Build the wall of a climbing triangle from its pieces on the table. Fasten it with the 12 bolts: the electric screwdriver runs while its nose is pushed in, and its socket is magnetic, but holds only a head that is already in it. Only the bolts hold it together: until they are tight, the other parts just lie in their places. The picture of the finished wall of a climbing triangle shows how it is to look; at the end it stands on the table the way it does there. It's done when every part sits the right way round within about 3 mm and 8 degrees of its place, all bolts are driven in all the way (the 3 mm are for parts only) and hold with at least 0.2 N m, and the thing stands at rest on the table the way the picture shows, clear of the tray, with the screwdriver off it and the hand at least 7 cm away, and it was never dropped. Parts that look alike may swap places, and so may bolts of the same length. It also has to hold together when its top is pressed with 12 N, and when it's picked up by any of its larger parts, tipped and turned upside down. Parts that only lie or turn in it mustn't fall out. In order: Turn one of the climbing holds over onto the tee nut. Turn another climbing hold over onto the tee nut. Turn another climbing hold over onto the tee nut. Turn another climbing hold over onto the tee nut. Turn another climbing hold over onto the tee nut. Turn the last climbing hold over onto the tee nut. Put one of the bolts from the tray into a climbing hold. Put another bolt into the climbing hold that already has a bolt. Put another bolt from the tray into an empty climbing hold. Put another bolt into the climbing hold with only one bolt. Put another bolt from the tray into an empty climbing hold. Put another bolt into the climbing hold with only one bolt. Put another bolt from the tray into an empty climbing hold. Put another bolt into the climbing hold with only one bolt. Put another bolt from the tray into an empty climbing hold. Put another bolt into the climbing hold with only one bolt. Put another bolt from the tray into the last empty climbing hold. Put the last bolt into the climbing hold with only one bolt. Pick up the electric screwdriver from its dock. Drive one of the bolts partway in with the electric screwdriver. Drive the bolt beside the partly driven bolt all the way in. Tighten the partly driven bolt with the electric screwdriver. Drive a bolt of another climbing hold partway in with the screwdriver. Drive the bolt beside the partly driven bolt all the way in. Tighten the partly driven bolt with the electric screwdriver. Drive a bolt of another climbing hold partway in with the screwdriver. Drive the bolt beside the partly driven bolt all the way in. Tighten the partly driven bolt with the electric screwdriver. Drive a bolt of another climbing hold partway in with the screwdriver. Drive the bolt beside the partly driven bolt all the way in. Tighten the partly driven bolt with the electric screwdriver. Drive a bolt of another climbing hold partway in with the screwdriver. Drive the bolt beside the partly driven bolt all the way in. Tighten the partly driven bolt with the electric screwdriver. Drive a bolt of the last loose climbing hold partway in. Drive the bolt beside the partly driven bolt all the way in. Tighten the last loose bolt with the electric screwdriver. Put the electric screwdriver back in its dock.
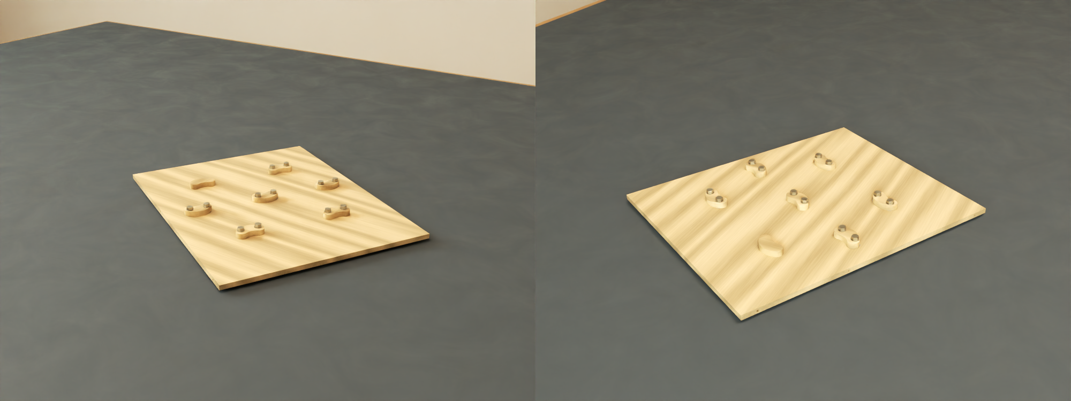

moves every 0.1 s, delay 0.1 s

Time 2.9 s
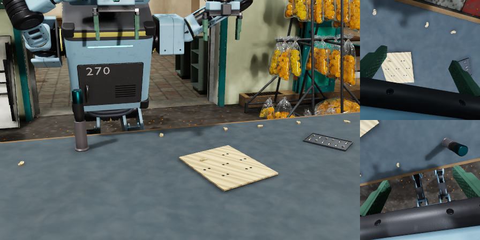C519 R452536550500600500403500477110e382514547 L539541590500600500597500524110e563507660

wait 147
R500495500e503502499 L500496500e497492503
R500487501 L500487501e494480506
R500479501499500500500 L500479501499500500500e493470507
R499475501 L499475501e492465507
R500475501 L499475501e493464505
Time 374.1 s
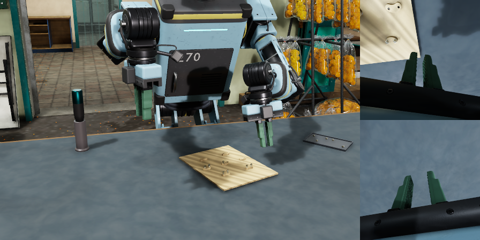C519 R478572465500600499549499413026e454538536 L570611514517597483598485512012e604581584

L538498534520512492500e544467497
L539500535521512493500e545460498
L539502535522512494500e538462500
L538503535523511495500e530466502
L538504535523511496500e525471503
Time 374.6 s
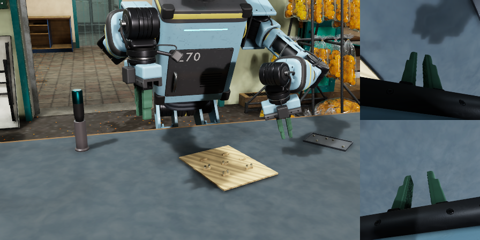C519 R478572465500600499549499413026e454537536 L589611531530595511595472484012e622566584

L538505535523511497500e522474505
L537507535524510498500e518479505
L536507534524509499500e514482505
L536509534524509500500e512485506
L534508531521508501500e509486505
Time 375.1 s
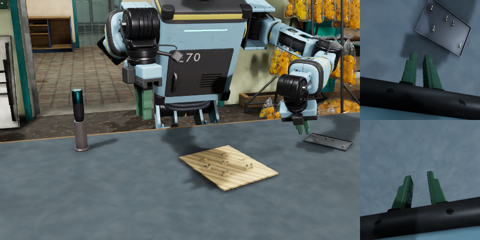C519 R478572465500600499549499413026e454538536 L609614550540581543587481455012e633554586

L530509527519506502500e506489503
L522509520515504501500e503491499
L514510513510503501500e499494497
L507509506505502501500
L503508502e496497497
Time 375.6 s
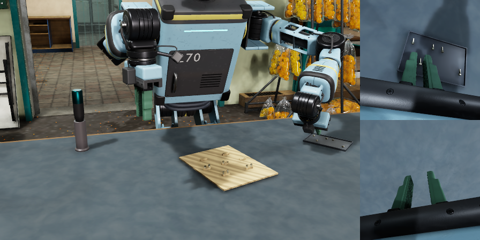C519 R478572465500600499549499413026e454538536 L624619563544565562582499442012e636548587

L500509502
L500505499e497497496
L500504500
hold
hold
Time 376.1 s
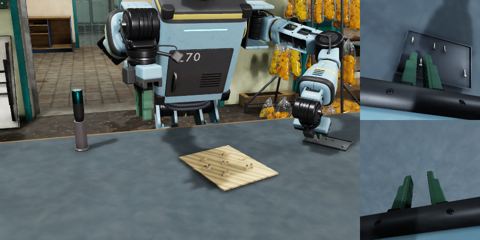C519 R478572465500600499549499413026e454538536 L624623563544565562581501442012e634547586

hold
hold
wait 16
L500501500500499500500
L501502499500496499500
L503504498500494499500
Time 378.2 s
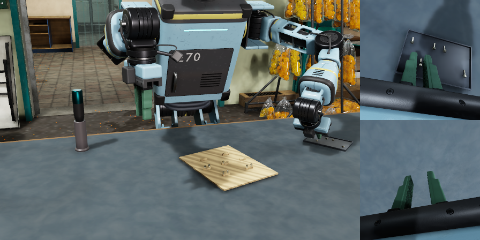C519 R478572465500600499549499413026e454538536 L624623563543564563583500444012e634548586

L502505498500495500500
L501505500
L500505500
L500505500
L500503500
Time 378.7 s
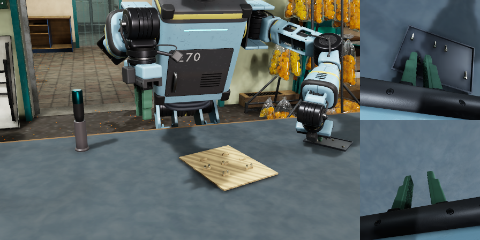C519 R478572465500600499549499413026e454538536 L625626563540564565585500447012e633550585

L500501500500500500497
hold
L500501500500500500497
hold
L501501500
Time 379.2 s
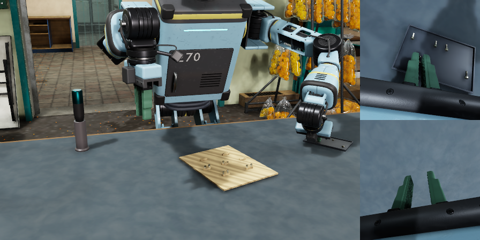C519 R478572465500600499549499413026e454538536 L625626563540564565585500447006e633550585

hold
L501501500500500500497
hold
hold
Le506529515
hold
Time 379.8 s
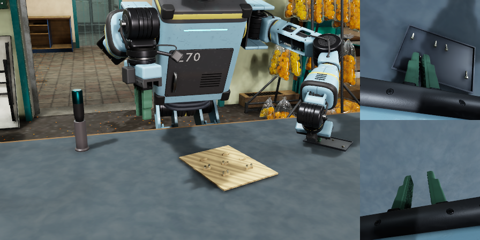C519 R478572465500600499549499413026e454537536 L625626562541564565585500447006e634554587

hold
hold
hold
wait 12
L500499501
L500495501
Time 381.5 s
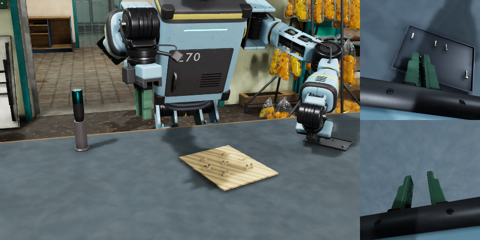C519 R478572465500600499549499413026e454538536 L625626563540564565585500447006e634557589

L500490500e503489499
L499487499
L493487497498500502500e502484497
L486489494495500505500e501481495
L475490487492501508500e499478493
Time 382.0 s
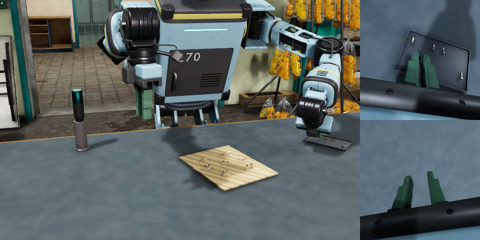C519 R478572465500600499549499413026e454537536 L623620562539566564585501447006e636550588

L465492482489501512500e497477491
L459492478487501514500e496479492
L457492476485501514500
L455494475484502515500
L454496474484502515500e495497496
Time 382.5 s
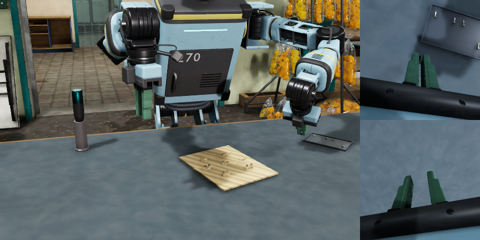C519 R478572465500600499549499413026e454538536 L602616551523587545583507444006e634542584

L454497474485503514500
L454497474484503514500
L456500475484502514500
L457500473483502514500
L457502473483503513500
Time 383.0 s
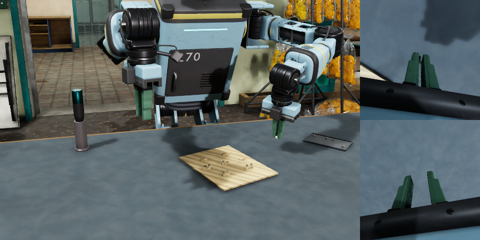C519 R478572465500600499549499413026e454537536 L580614539501598520578511438006e631542582

L456503474483503513500
L456504474482503512500
L456504473482502512500
L457505474483502512500
L461505476483502511500e488513496
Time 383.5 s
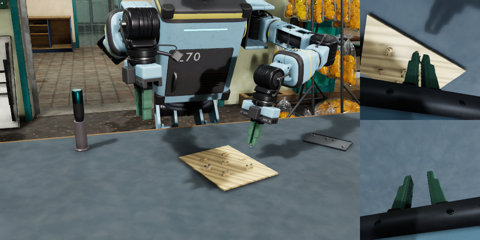C519 R478572465500600499549499413026e454537536 L553616523476596486571508430006e624551579

L468506480485502508500
L477506486489501506500
L486507491493501504500
L493508496
L497508499499500501500
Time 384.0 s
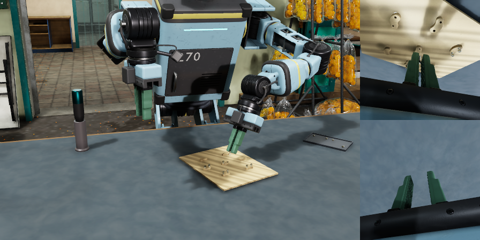C519 R478572465500600499549499413026e454537536 L539619515464588468568502427006e620556578

L499508500
L501506500499500500500
L500504500
hold
L500501500
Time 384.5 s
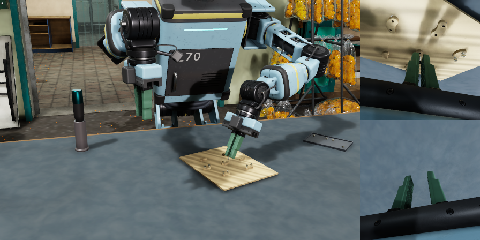C519 R478572465500600499549499413026e454537536 L539622515463587467568501427006e619558579

hold
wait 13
L499501500
L498502500
L499503500
L500503500
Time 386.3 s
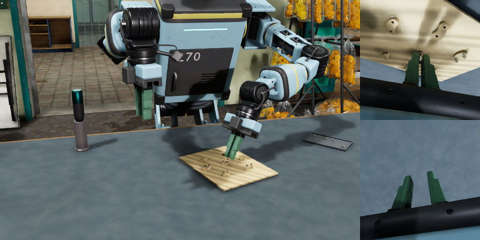C519 R478572465500600499549499413026e454537536 L539622515463587467568501427006e619558579

hold
L500502500
L500503500
L500503500
L500503500
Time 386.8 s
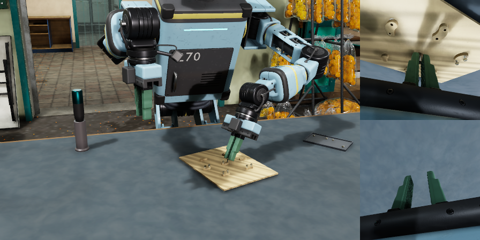C519 R478572465500600499549499413026e454537536 L539624515463587467568501427006e618559579

hold
hold
hold
hold
hold
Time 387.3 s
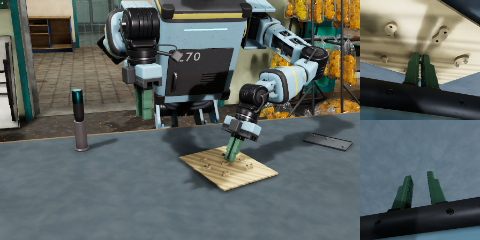C519 R478572465500600499549499413026e454537536 L539625515463587467568501427006e618560579

hold
hold
hold
hold
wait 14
L500500500500500500506
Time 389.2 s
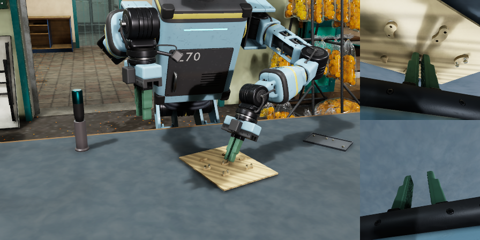C519 R478572465500600499549499413026e454537536 L539625515463587467568501427006e618560579

hold
hold
hold
hold
L500499500
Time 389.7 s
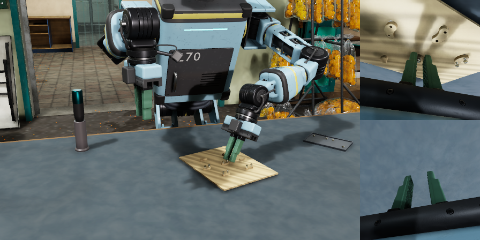C519 R478572465500600499549499413026e454537536 L539625515463587467568501427012e618560579

L501496500
L501492500
L501488501
L504488503502500498500
L511490507505500496500
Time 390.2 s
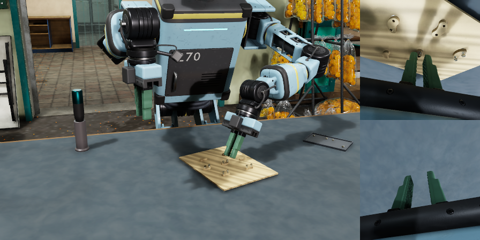C519 R478572465500600499549499413026e454537536 L540620516464588468569501427012e620557579

L522493513509499494500
L533494520513499491500
L542495525516499488500e515481504
L546496528517499487500
L548497528518499486500
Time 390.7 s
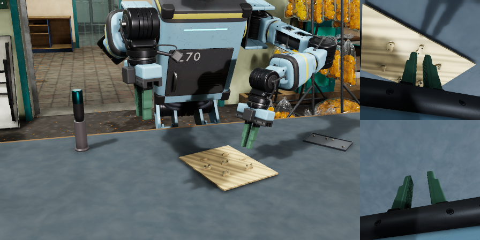C519 R478572465500600499549499413026e454537536 L558617526482598489571506430012e627549581

L549498528518499486500
L549499526518498485500e508487503
L549499526518498485500
L548498527518499485500
L548499528518499485500
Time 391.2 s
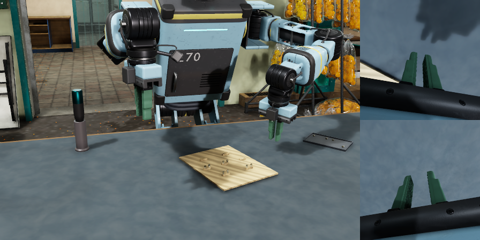C519 R478572465500600499549499413026e454538536 L582616539505598518574508433012e631544583

L549499528517499484500e504494503
L549500527517499484500
L548501526517499484500
L546503526517499484500e500496499
L547502525516499483500e499492497
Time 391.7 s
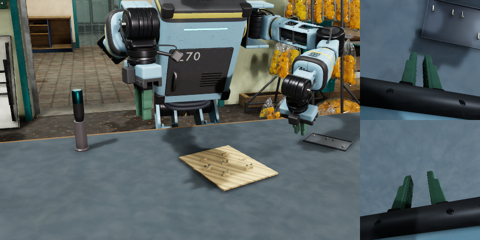C519 R478572465500600499549499413026e454537536 L611616555534580550578506438012e634542585

L548502524516500483500
L544503524515500485500
L538503521513500487500
L529506516509500490500e498507500
L519508510506500493500
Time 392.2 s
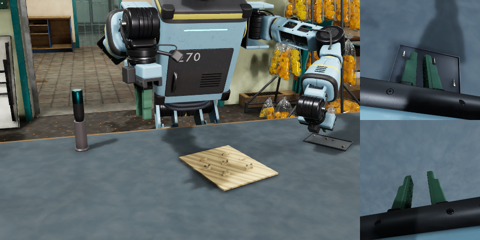C519 R478572465500600499549499413026e454537536 L631617566550555567579502439012e635543585

L510509505503501496500
L504511503502501498500
L501508501
L500506500
L500504500
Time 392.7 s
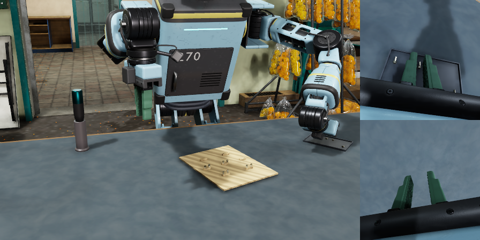C519 R478572465500600499549499413026e454537536 L635622568553550569579500439012e633547585

hold
hold
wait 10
L500500499
L501502498
L502505497
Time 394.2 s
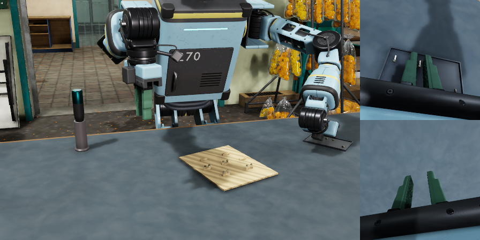C519 R478572465500600499549499413026e454537536 L635623568553550569579500439012e633547585

L502507498
L501507500
hold
L500501500500501500497
hold
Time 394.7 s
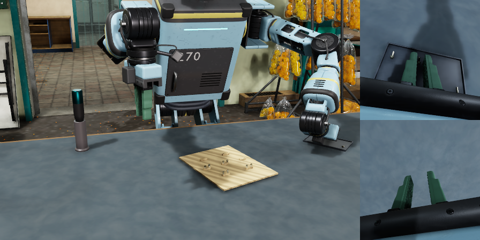C519 R478572465500600499549499413026e454537536 L636625568553550568579500438008e631550584

L500500500500500500497
hold
hold
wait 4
Le509518512
hold
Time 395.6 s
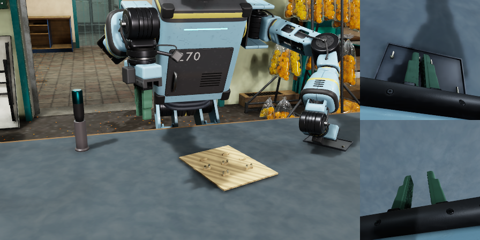C519 R478572465500600499549499413026e454537536 L636625567554550568579500438006e633553586

L501501501
hold
hold
hold
hold
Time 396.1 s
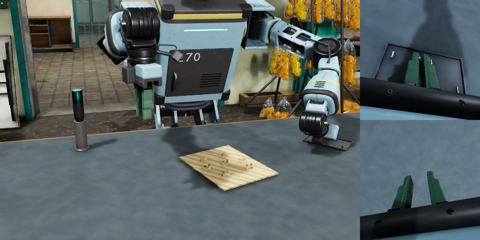C519 R478572465500600499549499413026e454537536 L636625568554549568579500438006e634554587

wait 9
L500499500
L500497500
L500493500
L500489500e503488499
L498487499500500502500
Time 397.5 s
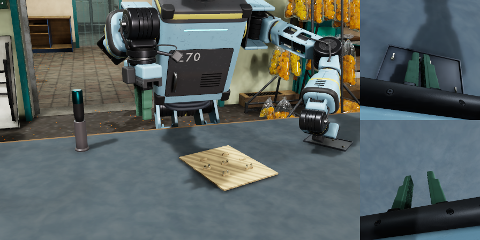C519 R478572465500600499549499413026e454538536 L636623568554550568579500438006e634552587

L491487494501502506500e499483495
L483489490502504512500e493480490
L472490484502506519500e489479488
L463491480503509525500
L458492477503512528500e489490490
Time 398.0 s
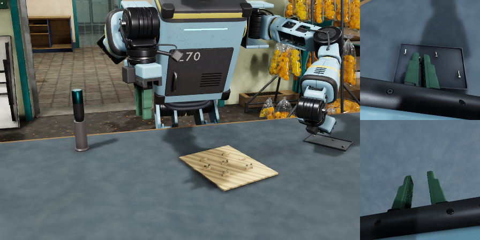C519 R478572465500600499549499413026e454537536 L624617561545561566569523431006e631543583

L457493476502513529500e487487488
L456493476500514529500
L456494476499515529500
L456496476498516528500e488500493
L456497475497517527500
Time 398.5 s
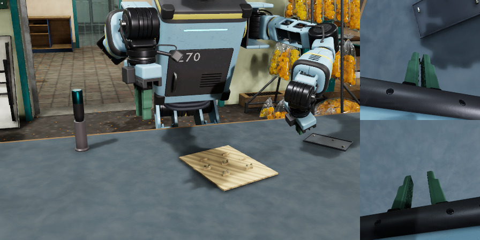C519 R478572465500600499549499413026e454537536 L600613548523579556526551418006e624540577

L456498474495518526500
L456501475494519526500
L456502474493520525500e485506493
L456505474491520524500
L457506473489521523500
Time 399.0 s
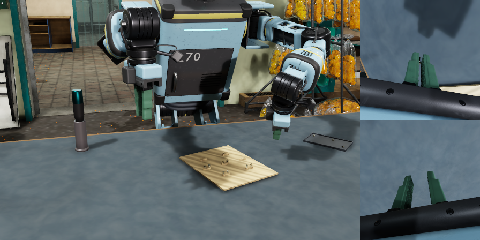C519 R478572465500600499549499413026e454538536 L575614534500591542471540413006e616543573

L459507473489521522500
L459508475488520520500
L461507478488518518500
L469506482489515514500
L478507486491511510500
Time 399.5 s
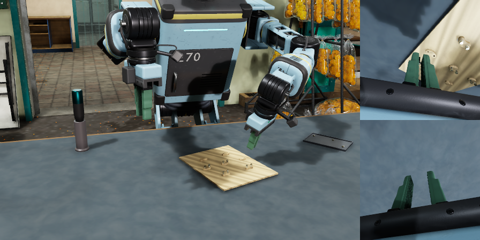C519 R478572465500600499549499413026e454537536 L555617522480594528435509425006e607549571

L487508492495506506500
L495508496498503502500
L498507499
L499507500499500500500
L500506501
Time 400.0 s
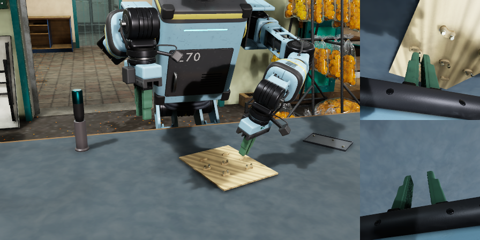C519 R478572465500600499549499413026e454537536 L550621519476594524428499431006e603553570

hold
L500501500
hold
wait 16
L500501500
L500502500
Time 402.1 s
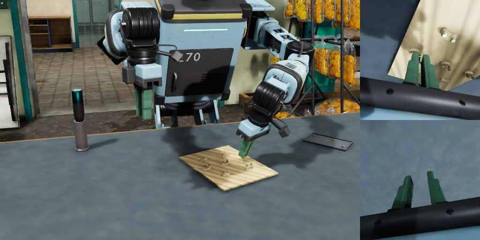C519 R478572465500600499549499413026e454537536 L550622519476594523428499431006e603554571

L500503501
L500503501
L500502500
L500502499
L500503500
